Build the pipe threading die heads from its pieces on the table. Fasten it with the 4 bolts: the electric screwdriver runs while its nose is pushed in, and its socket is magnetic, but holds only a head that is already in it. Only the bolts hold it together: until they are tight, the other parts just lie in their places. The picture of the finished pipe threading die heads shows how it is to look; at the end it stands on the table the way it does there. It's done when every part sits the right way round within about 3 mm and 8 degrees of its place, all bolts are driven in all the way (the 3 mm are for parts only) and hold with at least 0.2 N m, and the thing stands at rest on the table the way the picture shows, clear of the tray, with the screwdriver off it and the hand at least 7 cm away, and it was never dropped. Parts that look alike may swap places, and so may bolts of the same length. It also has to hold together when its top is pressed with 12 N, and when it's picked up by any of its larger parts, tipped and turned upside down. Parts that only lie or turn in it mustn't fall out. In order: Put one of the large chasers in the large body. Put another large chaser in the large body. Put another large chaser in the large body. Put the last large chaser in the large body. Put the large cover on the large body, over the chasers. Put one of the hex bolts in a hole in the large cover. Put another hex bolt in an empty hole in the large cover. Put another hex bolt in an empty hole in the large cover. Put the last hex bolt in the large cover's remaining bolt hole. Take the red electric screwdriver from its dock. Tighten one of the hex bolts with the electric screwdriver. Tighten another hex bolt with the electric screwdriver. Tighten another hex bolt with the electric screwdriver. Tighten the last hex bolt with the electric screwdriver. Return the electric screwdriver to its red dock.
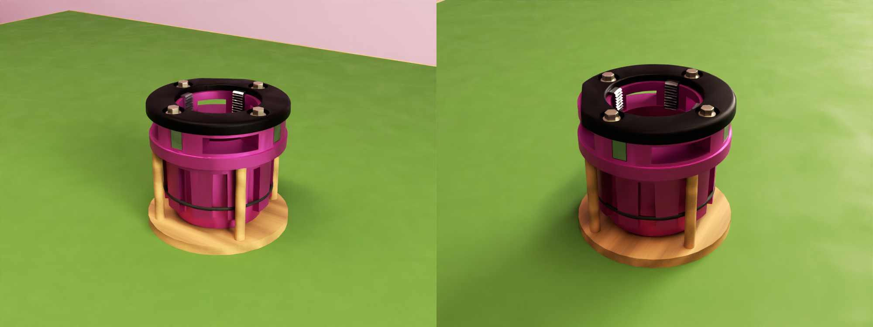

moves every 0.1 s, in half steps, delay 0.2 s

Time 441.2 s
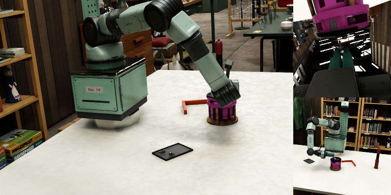C517 R564615646514514598401500514008e511539597

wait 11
R503500503
R507502506
R516504511
R524504514499500498500
R528504514
R525504513
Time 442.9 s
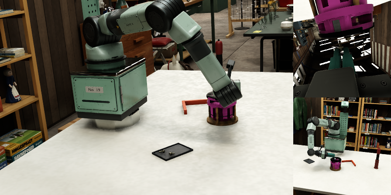C517 R566615647514514598401500514008e512540598

R522506510
R518506507
R513506505
R511506504
R505506502
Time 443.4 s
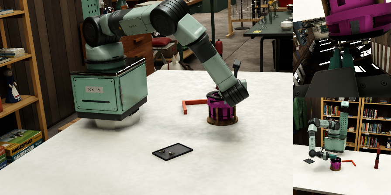C517 R572617650514514598401501514008e516543600

R504506500
R502506499
R502506499
hold
R500504500
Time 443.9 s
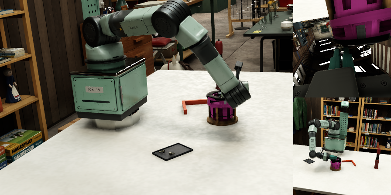C517 R573618651514514598401501514008e517544601

R500504500
R500504500
R500504500
R500504500
hold
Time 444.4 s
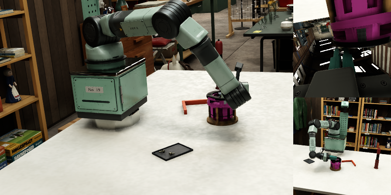C517 R573619651514514598401501514008e517545601

R499504503
hold
R498504501
hold
R499500498
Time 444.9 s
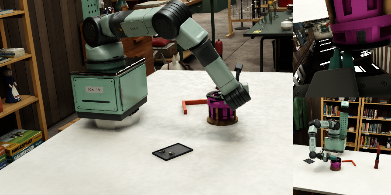C517 R573620651514514598401501514008e517546601

hold
R499502498
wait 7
R500500500
R500504500
R500506500
R502508499
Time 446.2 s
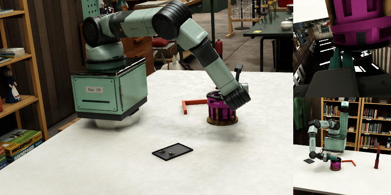C517 R573620651514514598401501514008e517546601

R502506499
hold
R500502500
R500502500
hold
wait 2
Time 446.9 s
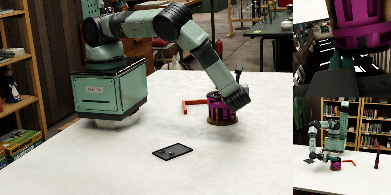C517 R573622651514514598401500514008e517548601

hold
R501502497500500500515
R501502497500500500511
R500500500
hold
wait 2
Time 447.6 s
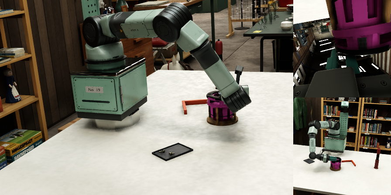C517 R573622651514514598401500514019e517548601

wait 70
R500498500
R499496498
R499492498498500501500
R498488496496498500500
R494486492487496501505
R487486486477494502500
R480490480466490502500
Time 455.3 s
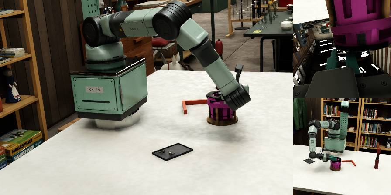C517 R573620650513515598401501513019e517546601

R473494475455488502500
R469500470451484504500
R464502463451480502500
R456502456452472500500
R449502448455466498500
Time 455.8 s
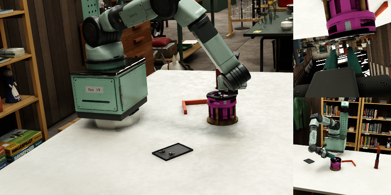C517 R568618645505545589400501504024e517528607

R444504444459460496500
R443506440464456494500
R439508437469450490500
R432512432471444489500
R430514431473442488500
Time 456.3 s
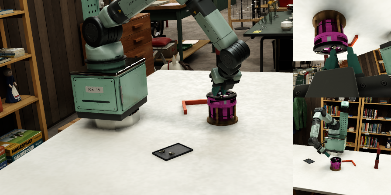C517 R555619632484575564404501474024e516513616

R430516431476440486500
R433518433481440487500
R434524431483436486500
R436526434486436484500
R438524440488440483500
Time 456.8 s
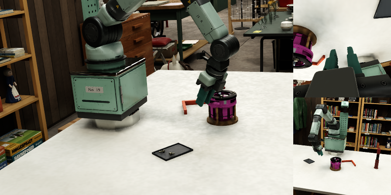C517 R538623614469589533429501430024e513506619

R438524440492440482500
R436530434494436481500
R434532431496432482500
R438534434497432484500
R441534436499434483500
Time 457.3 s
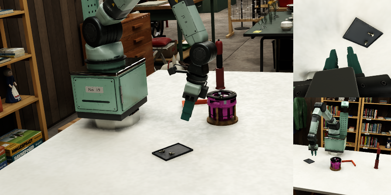C517 R521630597473596508477501403024e506502616

R439534437502434484500
R444534442502438486500
R451536449503444488500
R462536458502454490500
R479528472501470493500
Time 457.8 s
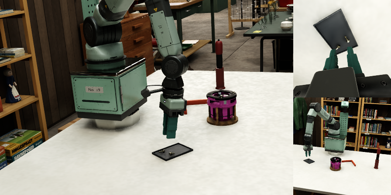C517 R506638581486599496535501406024e494504604

R490520487501484497500
R498514495
R502508499500498500500
hold
hold
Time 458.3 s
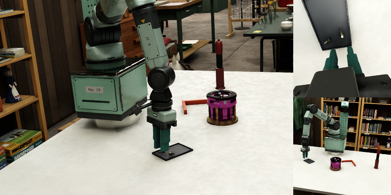C517 R501645574492600495558501418024e487510596

hold
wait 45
R502500499500500500491
hold
R502502499
R504506500500498500500
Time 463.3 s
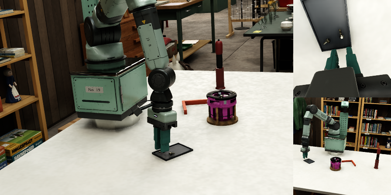C517 R501646574493600495558500418015e487510596

R507508501
R507510501499496498500
R507512501
R508512503500496500500
R509512505
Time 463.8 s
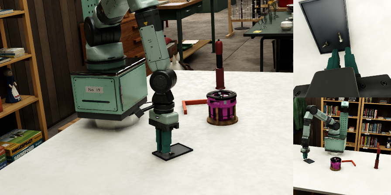C517 R502647574493600495560500420015e488511596

R506512504
R506510504
R505508502
hold
hold
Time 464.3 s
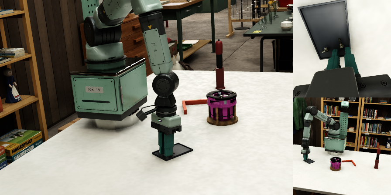C517 R504650575493600495561500420015e491514596

R503500501
hold
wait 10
R500500500500500500485
hold
hold
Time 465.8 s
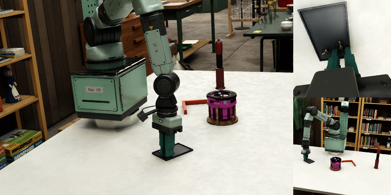C517 R505651576493600495561500420015e492514596

hold
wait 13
R500498500
R500496500
R501486502
R503474507497498503500
